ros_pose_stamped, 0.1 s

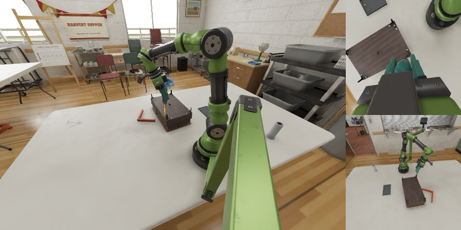R 293 -99 250, -31 -20 -93, -54 84 0, 39. Camera 16 421 561, 33 -73 -60, -91 -41 0
pose: {position: {x: 0.2934, y: -0.0990, z: 0.2503}, orientation: {x: 0.276, y: -0.942, z: 0.054, w: 0.183}}
gripper: {position: 0.0385}

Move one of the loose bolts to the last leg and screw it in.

pose: {position: {x: 0.2934, y: -0.0990, z: 0.2453}, orientation: {x: 0.277, y: -0.942, z: 0.054, w: 0.184}}
gripper: {position: 0.0285}
